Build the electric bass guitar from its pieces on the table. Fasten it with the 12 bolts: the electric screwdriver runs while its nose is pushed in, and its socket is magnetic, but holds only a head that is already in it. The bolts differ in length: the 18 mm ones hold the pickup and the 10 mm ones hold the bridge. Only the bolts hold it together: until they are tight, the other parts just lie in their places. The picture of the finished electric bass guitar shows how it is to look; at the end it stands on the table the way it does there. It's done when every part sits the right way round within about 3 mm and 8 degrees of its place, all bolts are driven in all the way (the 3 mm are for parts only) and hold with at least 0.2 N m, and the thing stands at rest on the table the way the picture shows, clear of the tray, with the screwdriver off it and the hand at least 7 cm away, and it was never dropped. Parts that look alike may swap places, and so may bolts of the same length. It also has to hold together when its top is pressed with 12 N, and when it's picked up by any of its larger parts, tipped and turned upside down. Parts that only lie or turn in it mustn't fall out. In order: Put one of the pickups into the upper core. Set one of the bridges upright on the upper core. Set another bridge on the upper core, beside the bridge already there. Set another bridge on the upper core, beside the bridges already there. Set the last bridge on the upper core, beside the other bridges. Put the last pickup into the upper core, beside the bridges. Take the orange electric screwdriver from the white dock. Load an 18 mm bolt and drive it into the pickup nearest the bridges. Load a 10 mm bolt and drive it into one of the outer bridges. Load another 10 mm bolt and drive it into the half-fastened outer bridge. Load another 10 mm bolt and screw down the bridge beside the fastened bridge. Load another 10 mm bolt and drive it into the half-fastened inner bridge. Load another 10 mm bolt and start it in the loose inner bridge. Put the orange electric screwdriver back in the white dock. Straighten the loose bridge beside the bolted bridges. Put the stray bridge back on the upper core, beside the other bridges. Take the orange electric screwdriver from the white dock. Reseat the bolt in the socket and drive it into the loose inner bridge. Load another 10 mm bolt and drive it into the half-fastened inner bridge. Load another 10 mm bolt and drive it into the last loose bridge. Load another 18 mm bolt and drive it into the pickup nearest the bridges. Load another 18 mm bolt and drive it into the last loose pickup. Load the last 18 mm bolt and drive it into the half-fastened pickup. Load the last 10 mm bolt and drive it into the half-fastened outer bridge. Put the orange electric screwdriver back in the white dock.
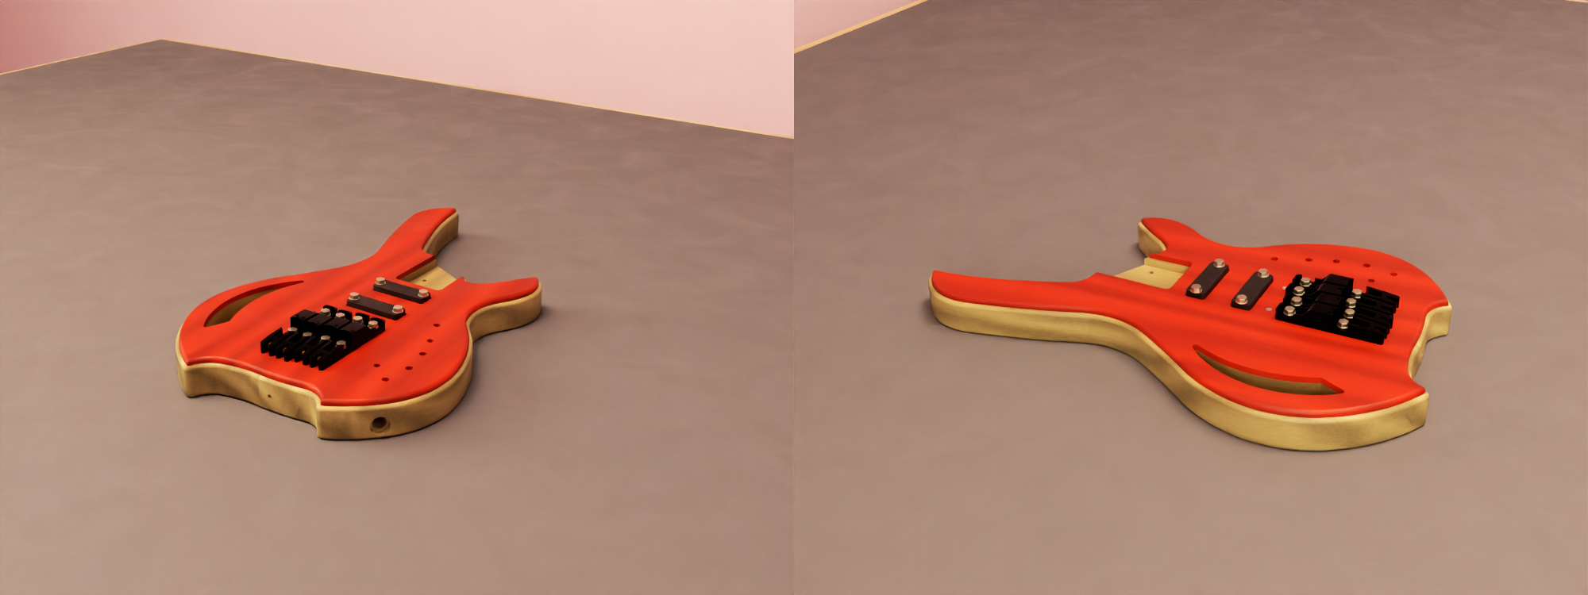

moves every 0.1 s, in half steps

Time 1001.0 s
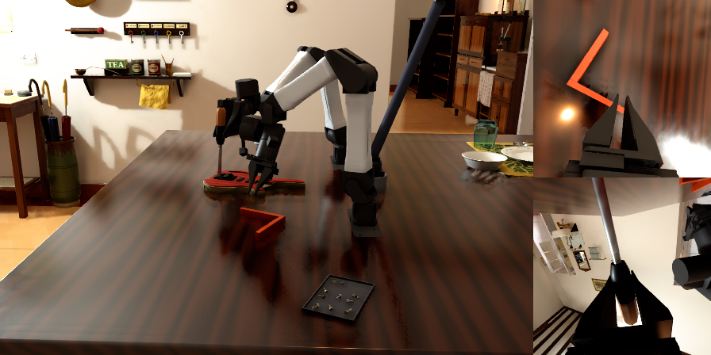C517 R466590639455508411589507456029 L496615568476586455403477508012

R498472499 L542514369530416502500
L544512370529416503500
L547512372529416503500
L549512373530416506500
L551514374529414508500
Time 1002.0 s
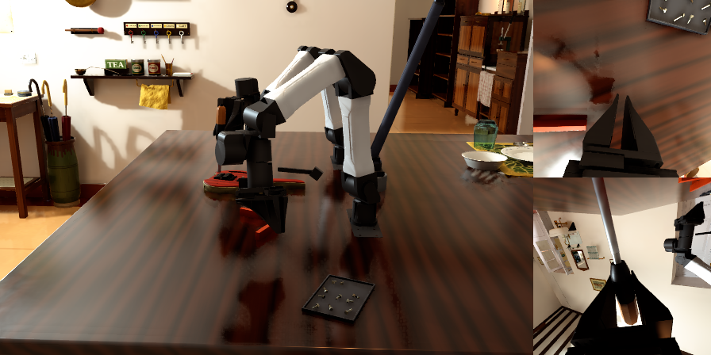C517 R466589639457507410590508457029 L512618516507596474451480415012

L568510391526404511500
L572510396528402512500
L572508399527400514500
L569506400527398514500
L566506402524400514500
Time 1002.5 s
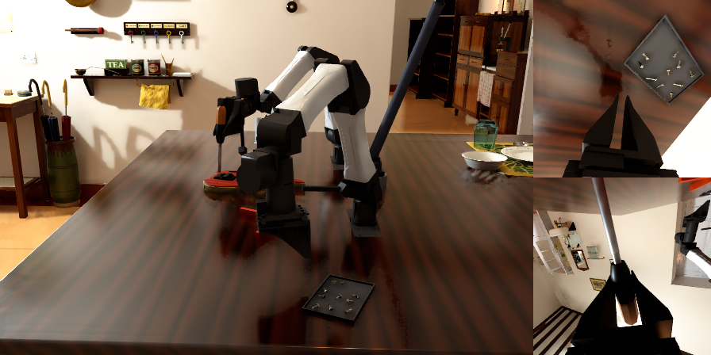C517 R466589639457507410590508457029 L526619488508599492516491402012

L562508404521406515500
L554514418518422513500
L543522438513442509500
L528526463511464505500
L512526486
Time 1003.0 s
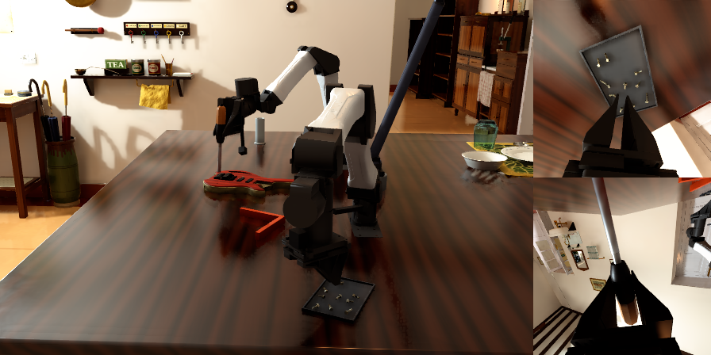C517 R466589639457507410590508457029 L536622468502600500558499419012

L501520498506490502500
hold
hold
hold
hold
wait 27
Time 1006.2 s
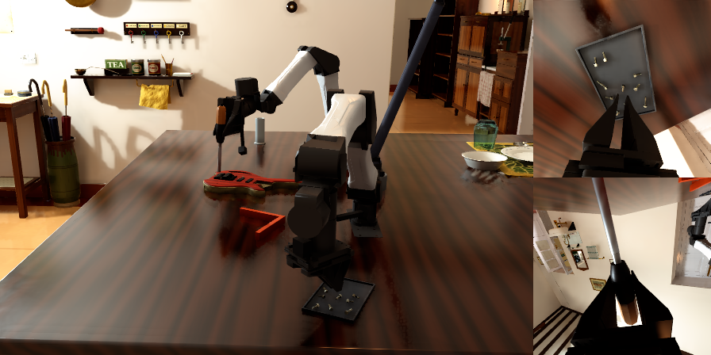C517 R466589639457507410590508457029 L537624468501600502561501421012

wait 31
L499506502
L499512502
L499514502
L499518502
hold
L498510499
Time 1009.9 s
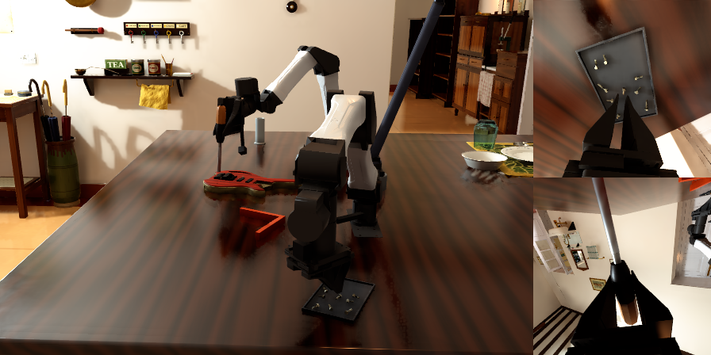C517 R466589639457507410590508457029 L537625468501600503561501421012

L498506499
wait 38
R498480496497500508500
hold
hold
hold
hold
hold
hold
hold
hold
hold
hold
hold
hold
R497482501
hold
hold
hold
hold
hold
hold
L497508498
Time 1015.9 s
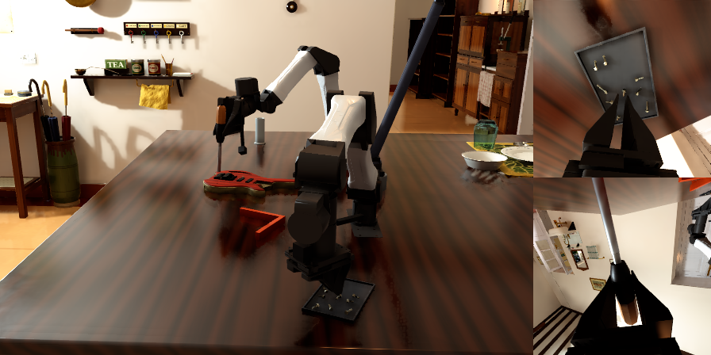C517 R466589639457507410590508457029 L537626468501600503561501421012

L496514495
L496518495
L497522493
L498522496
L498520496
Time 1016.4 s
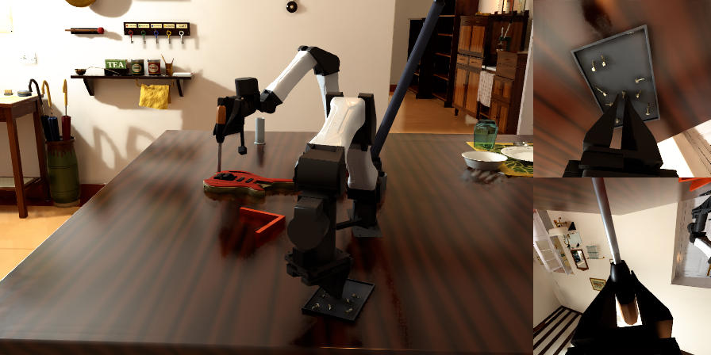C517 R466589639457507410590508457029 L537628468501600503561502421012

L498516496
L498514496
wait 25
L497508498
L498504499
hold
L498504499502500501497
hold
hold
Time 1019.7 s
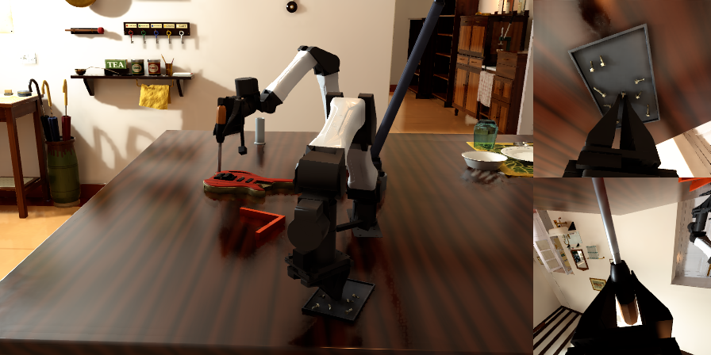C517 R466589639457507410590508457029 L537629468502600503561501421008

L499504502502500501497
hold
L498504503502500501497
hold
hold
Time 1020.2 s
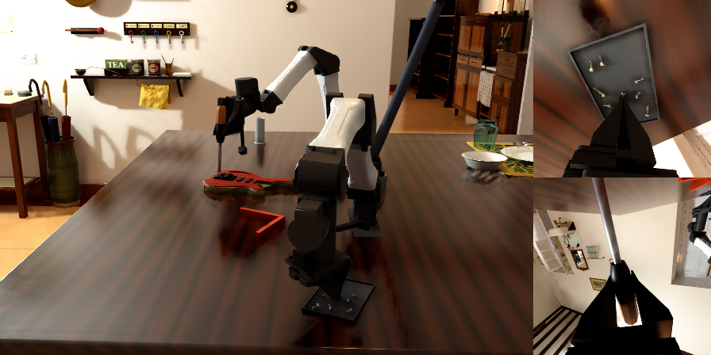C517 R466589639457507410590508457029 L537629468502600503561501421001

L499506502502498501506
hold
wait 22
L498504503
L498498506
L499490512
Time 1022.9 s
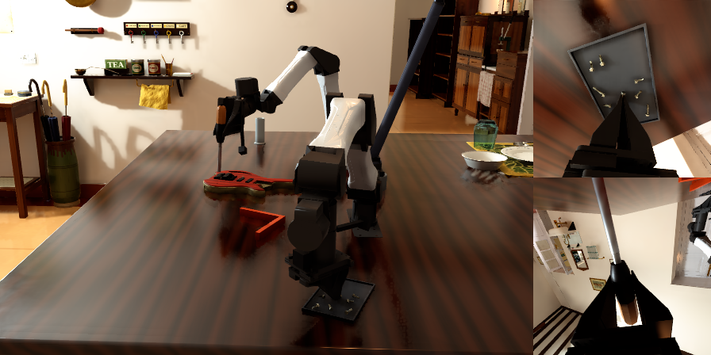C517 R466589639457507410590508457029 L537629468502600503561501421002

L496476512
L493464514500502500500
L485454514494518498500
L479450520487538494500
L466458542484562489500
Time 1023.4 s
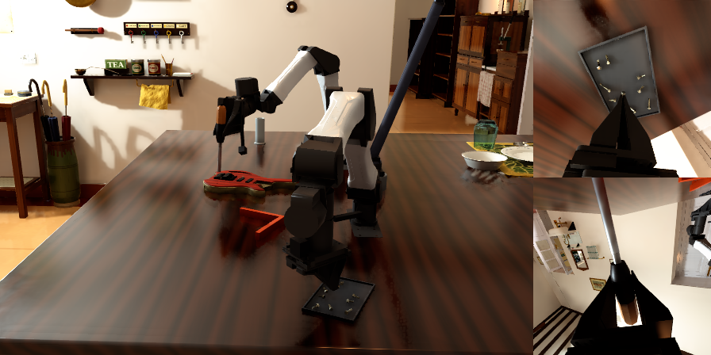C517 R466589639457507410590508457029 L535623470502600501557499418002

L453470560480580484500
L444480581479590481500
L438484593478594480500
L438484600476596481500
L440482604478594482500
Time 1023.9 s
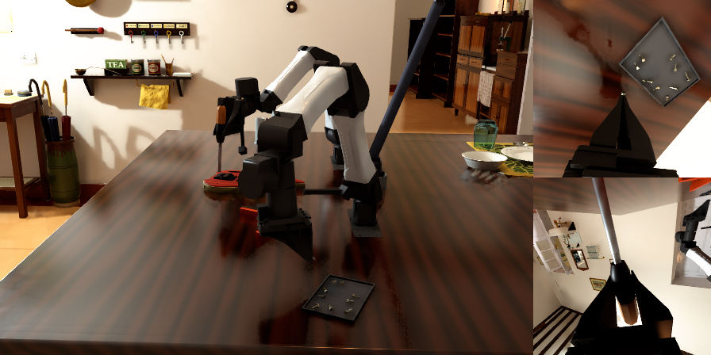C517 R466589639457507410590508457029 L525620490510599490508489401002

L443482607477592484500
L442484608477590484500
L443486614477588484500
L447486614477586484500
L451484617476584486500
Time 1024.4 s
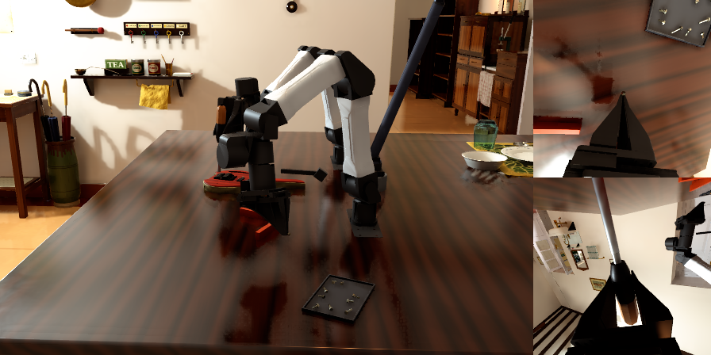C517 R466589639457507410590508457029 L514618515509596474452482414002

L455480617475584487500
L456478620475582487500
L457476621475582487500
L459476622472582488500
R499480497 L464478626472582488500
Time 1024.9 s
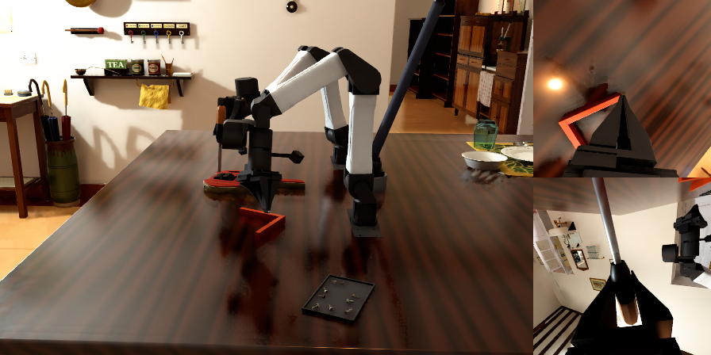C517 R466589639457507410590508457029 L504615541497592461414478455002

R499476497 L467480628470582487500
R503472492497498508500 L467482628469580488500
R517470483501486498500 L466484627466582489500
R536470469505470489500 L466484630467582492500
R552462453508452481500 L464482633466584496500
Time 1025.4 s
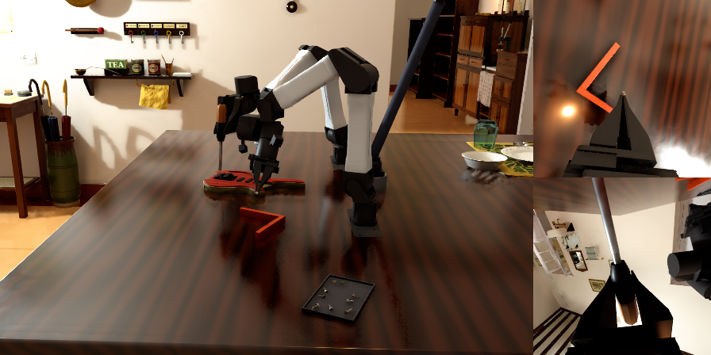C517 R467587637460508409592507460029 L498613568479586453402480509002

R568458445507440476500 L465480639467584499500
R577454441508432471500 L465480641467584502500
R583452443506430470500 L467480645468586504500
R586444446503432471500 L470478649467586506500
R584440449501436474500 L473478654465588508500
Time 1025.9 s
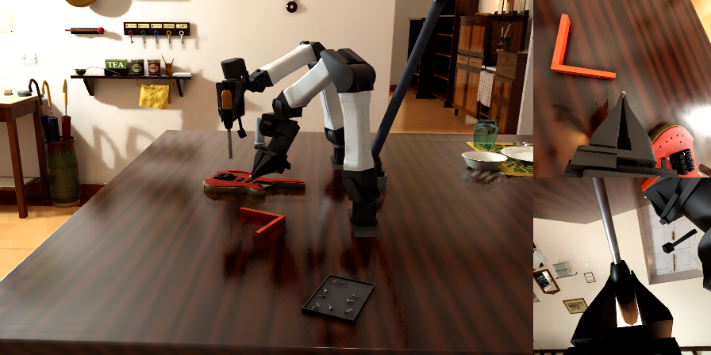C517 R476575626494513401600498493029 L494611595455578457421487560002

R571448457499444477500 L475476655466588510500
R554460467499456484500 L477478652468586512500
R536484479497470491500 L479482636472576512500
R522504489497480498500 L482488614476562513500
R509514497 L479498576483542510500
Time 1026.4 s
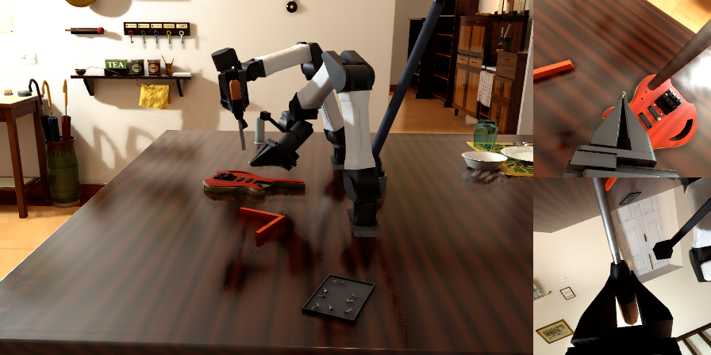C517 R484568619518512402598489517029 L492609621434570472459498591002

R500516500 L480506540488524506500
R499512502 L480508515
R501508503 L482508505
R503500502
L491502503
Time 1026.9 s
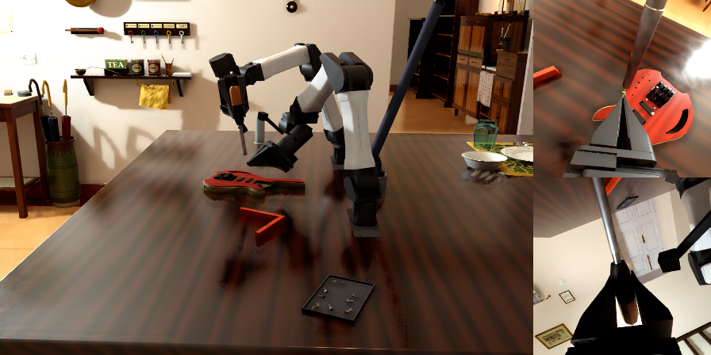C517 R483572620520513403598488518029 L489611625431568475468501595002

hold
R503488499
hold
hold
hold
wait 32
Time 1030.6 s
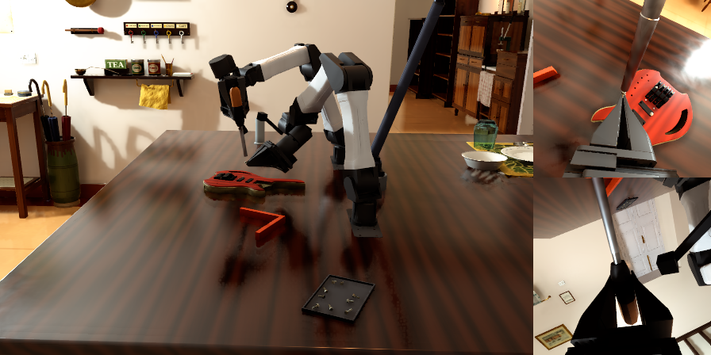C517 R484573620520513403598487518029 L489611625430567476468501595002

R501488498 L497498501499500502490
R501490498
R500494500
R500496500
R502498501
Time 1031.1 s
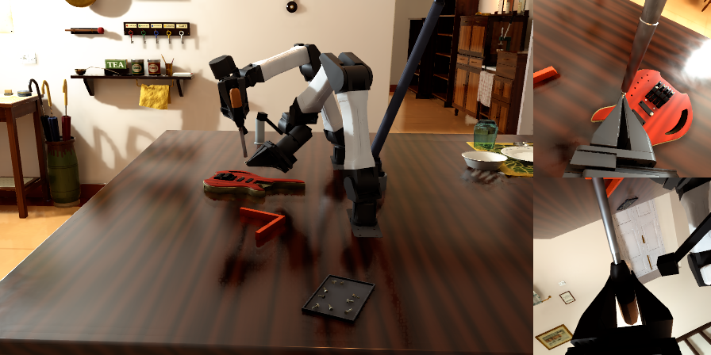C517 R484574620520513403598487518029 L489611625430567476468501595001

R502498501
R503498502
R503494502
R503492502
R502490501
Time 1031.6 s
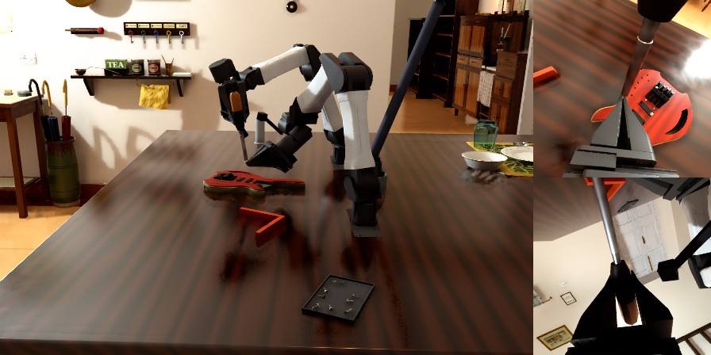C517 R484576621520513403597487518029 L489611625430567476468501595001

R502492501494496508500 L497496501
R501498498495498507500 L497492501499500504500
R501504498496498502500 L494488501
R501506498498498499500 L493484500500498507500
R500510500502498490500 L491480499500498510500
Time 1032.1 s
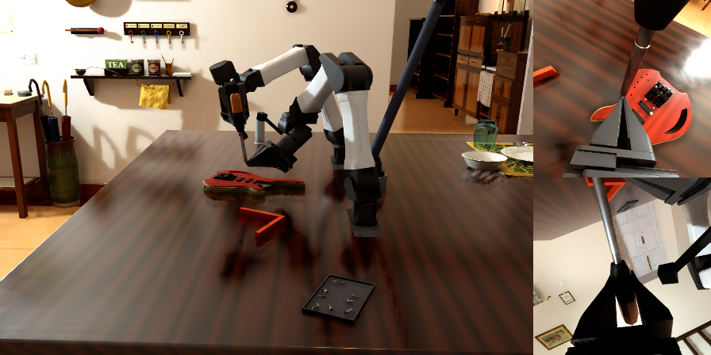C517 R484577621520512403597488519029 L489611626430568476468500595001

R500514500506498480500 L491478499
R497518501510498468500 L490478498499498512500
R492520497512498458500
R488522496514496449500 L490478498
R483524496515496443500
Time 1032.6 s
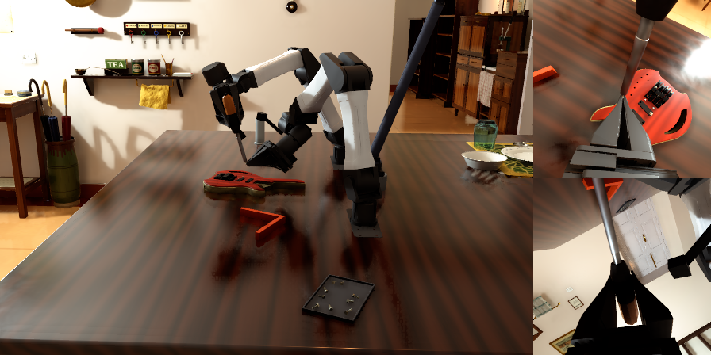C517 R480579620522512403595474518029 L489611626430568476468500595001

R482524497517496441500
R482524497514496444500
R485522497513496450500
R490520498
R496516499
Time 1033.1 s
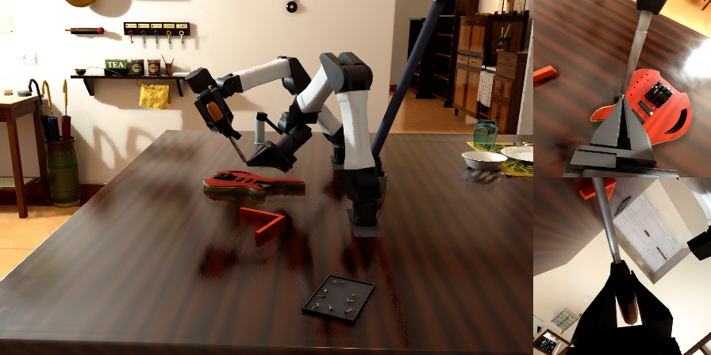C517 R474581618525513404586452516029 L489611626430568476468500595001

R502510501504496481500
hold
hold
hold
L490478498
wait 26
R512504501500496493500 L488474496500496514500
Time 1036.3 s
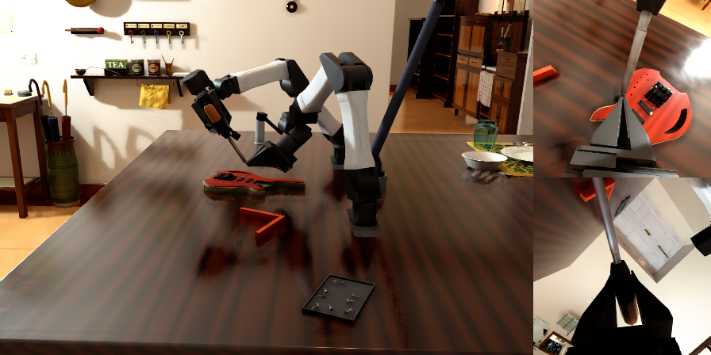C517 R473582618526512404584449516029 L489611626430568477468500595001

R514506500 L485470497499496516500
R517510500501496491500 L482462495498496520500
R519514501502496490500 L477454494500494524500
R520516499504494488500 L475448495499492529500
R520518502505494486500 L475446495
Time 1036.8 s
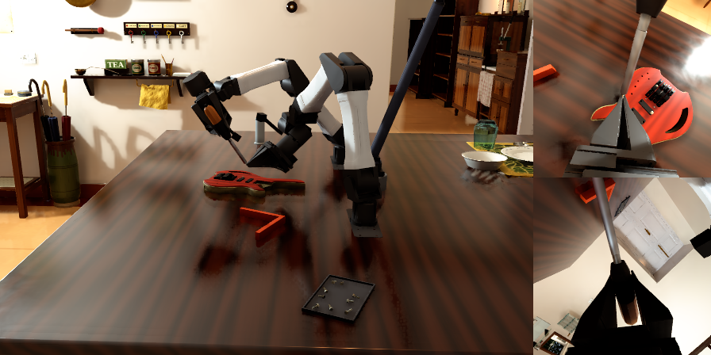C517 R474583617526512404584448516029 L489611626431568477468500595001

R520516502
R518512503 L481456496499494526500
R513506502504496491500 L485468497498496520500
R510500502502496494500 L488478496497498515500
R509494501499496497500 L492484497499498512500
